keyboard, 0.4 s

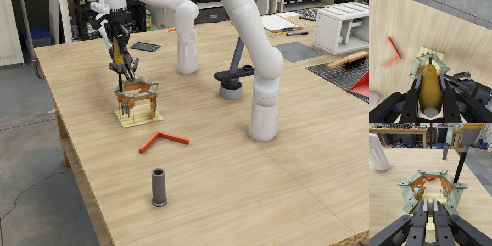R -220 679 1517, 41 40 -82, -89 0 -45, 8. L -237 522 1402, -2 100 1, -67 -2 75, 30. Camera 827, 0 51 86, 100 0 0

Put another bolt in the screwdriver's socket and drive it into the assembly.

R> d1 r4 L> r22 x30
